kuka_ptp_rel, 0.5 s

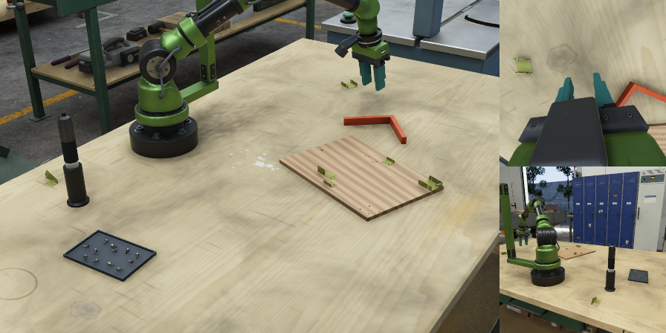R joints -46 52 19 65 -32 62 -25, 318 504 827, 7 21 -98, 95 -30 0, 40. Camera 1064 -1059 1503, -53 70 -48, 80 59 -2

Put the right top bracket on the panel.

PTP_REL {A1 -8.77, A2 5.83, A3 4.06, A4 -9.58, A5 -4.13, A6 7.13, A7 -14.82}
